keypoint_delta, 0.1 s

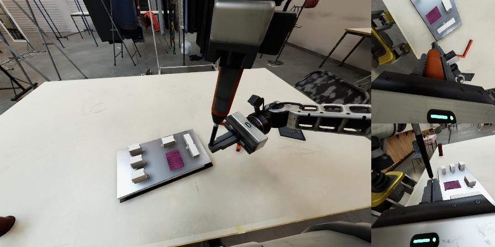R 77 288 188, -90 21 -39, -40 0 92, 2. L 68 124 183, -1 100 0, 44 0 90, 34. Base. Head -8 46. Camera 434, 0 72 69, 100 0 0

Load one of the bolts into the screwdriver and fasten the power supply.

R499500499499499504503499496 L500500500485500469516500530
